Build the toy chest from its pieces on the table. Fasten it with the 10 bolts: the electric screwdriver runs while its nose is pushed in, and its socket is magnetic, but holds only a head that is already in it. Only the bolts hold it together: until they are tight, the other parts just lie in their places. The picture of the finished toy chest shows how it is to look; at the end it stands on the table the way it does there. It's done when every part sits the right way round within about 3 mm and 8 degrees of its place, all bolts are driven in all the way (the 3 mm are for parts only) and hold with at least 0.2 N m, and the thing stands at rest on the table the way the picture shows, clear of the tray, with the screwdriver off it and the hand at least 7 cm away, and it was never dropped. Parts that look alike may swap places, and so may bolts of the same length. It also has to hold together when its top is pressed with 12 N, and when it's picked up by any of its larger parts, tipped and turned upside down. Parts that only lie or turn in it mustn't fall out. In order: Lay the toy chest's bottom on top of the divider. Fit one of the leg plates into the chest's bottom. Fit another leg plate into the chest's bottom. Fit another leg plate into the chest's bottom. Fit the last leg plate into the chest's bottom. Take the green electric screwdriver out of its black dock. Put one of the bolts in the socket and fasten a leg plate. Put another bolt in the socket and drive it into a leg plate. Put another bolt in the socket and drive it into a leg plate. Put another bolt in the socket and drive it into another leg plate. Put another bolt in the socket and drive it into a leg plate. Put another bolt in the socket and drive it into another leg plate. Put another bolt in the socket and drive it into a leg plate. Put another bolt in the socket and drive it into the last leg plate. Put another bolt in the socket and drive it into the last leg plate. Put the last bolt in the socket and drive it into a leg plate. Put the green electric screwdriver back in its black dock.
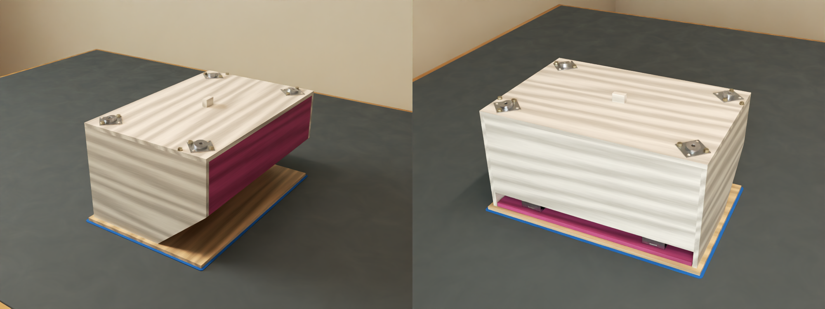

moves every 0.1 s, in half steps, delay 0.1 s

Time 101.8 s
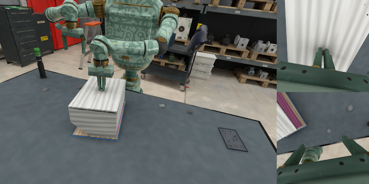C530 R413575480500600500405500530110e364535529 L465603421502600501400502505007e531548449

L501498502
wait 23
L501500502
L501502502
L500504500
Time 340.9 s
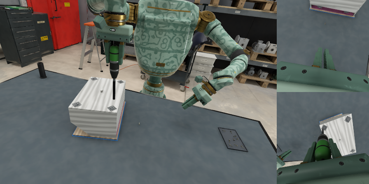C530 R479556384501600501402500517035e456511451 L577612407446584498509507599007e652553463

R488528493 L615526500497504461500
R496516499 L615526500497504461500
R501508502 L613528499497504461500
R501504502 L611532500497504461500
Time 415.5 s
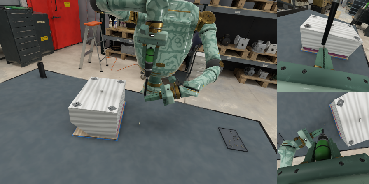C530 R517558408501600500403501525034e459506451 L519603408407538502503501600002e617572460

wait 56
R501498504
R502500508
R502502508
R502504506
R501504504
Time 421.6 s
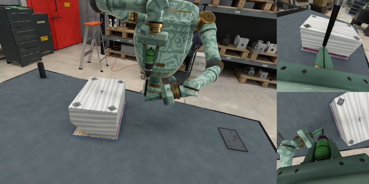C530 R518559409501600500403501525034e458507451 L519603408407538502503501600002e617572460

R501502502
R500502500500494500500
R501500502500488500500
R499500502500486500500
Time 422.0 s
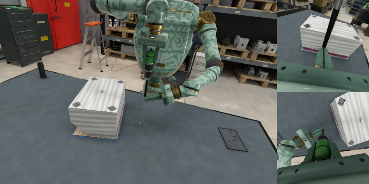C530 R518560409501600500402501521034e458508450 L519603408407538502503501600002e617572460

R499500502500486500500
R501500502500486500500
R501498502498486501500
R501498502498486501500
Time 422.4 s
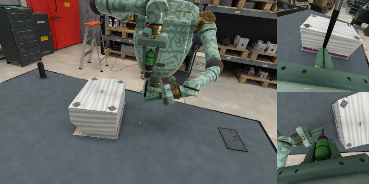C530 R517560409501600500400501509034e458509450 L519603407408538502503501600002e617572460

R500498500500486500500
R500498500500486500500
R500498500500488500500
R501498502500492500500
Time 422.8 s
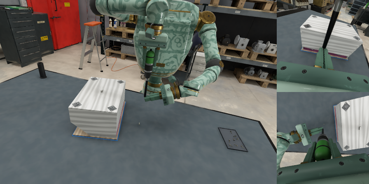C530 R517560409501600501400501500034e458510450 L519603407407538502503501600002e617572460

hold
hold
hold
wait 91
L501498502500500500514
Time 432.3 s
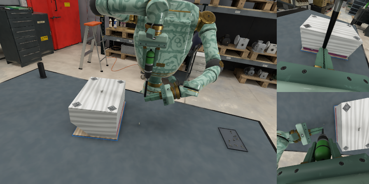C530 R517560409501600501400501499034e458510450 L519603408407538502503501600002e617572460

L501498502500500500507
hold
R501496502
hold
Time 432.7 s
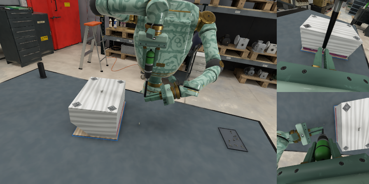C530 R517560409501600501400501499034e458510450 L519603408407538502503501600008e617572460

hold
R501494502 L502500501
R501486502 L511500501
R498476501 L523498499
R488464493 L540498500493502496500
R474458483 L554502500484506490500
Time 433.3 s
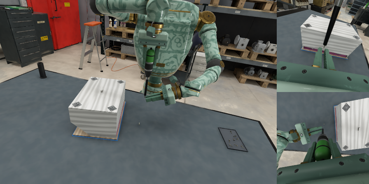C530 R517557409501600501400501499034e458507451 L522603407408538502503501600008e621572461

R451460469 L566506498476508484500
R432468456 L575508498471510482500
R419482447 L579510499469512480500
R414492445 L581510498468512478500
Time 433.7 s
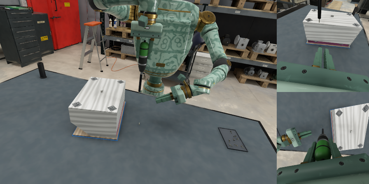C530 R505550401501600501400501499034e455505452 L537604407413549500510519598008e633569463

R412502443 L580510496470512478500
R414508445499500502500 L580510496470514478500
R419518447 L579512499473516479500
R428526455 L581512498475516478500
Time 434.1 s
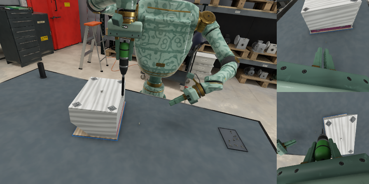C530 R485552388501600501400501499034e455509452 L556607406422563494526539588008e644565465

R448534468 L581514498474518477500
R471538482 L581512498474520477500
R489528493 L581512498474520477500
R498516501 L581512498476520476500
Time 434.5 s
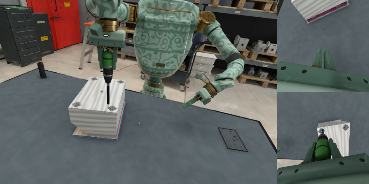C530 R477559383500600501400500499034e456513451 L571609405432573492542548577008e652561469

R501506504 L582516500478520475500
R501504502 L581518498478520477500
L581520498480522475500
R501500502 L581520498482522474500
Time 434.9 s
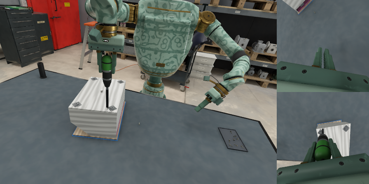C530 R477561383500600501400500499034e456514451 L588613405444582488561551560008e659558472

L579518499482524474500
L579518499482524474500
L581520498484524474500
L582522500484524474500
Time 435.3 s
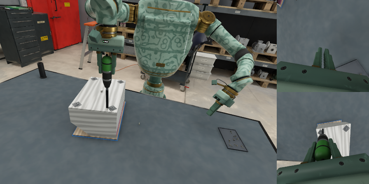C530 R477562383500600501400500499034e456514451 L605617404458589485579545541008e663555476

R501498502 L579524499486526475500
L579524499488526474500
L579528499487524472500
L575532498489526472500
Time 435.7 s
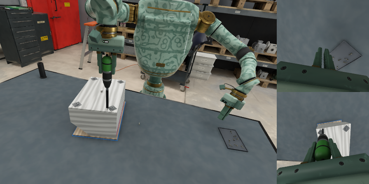C530 R477562383500600501400500499034e455515451 L624623404474595482594529518008e666554479

L573536499492526473500
L568542498492526473500
L558550499492526473500
L546552501494524475500e488510495
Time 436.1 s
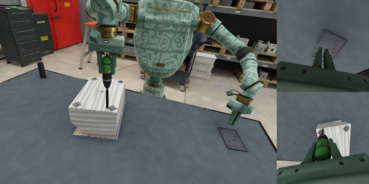C530 R477562383500600501400500499034e455515451 L637631403487597480599513500008e666556480

L527542500496518480500
L511528501496510489500
L501514502498504494500
L500502500
